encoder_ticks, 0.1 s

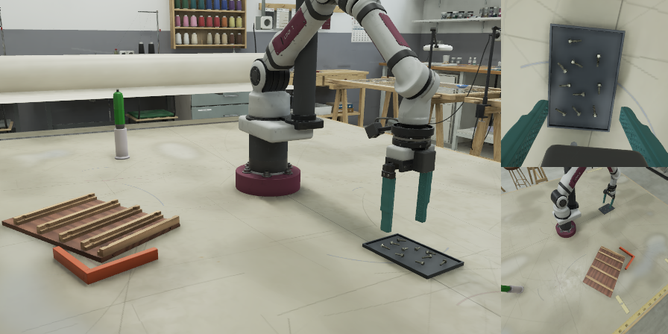R joints -94 46 88 -14 54 -16, -31 459 64, 0 0 -100, 100 10 0, 80. Camera 574 1058 379, -43 -87 -26, -90 44 0
981,2567,3050,1886,2665,1864,80

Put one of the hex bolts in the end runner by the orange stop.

987,2567,3052,1905,2661,1825,40
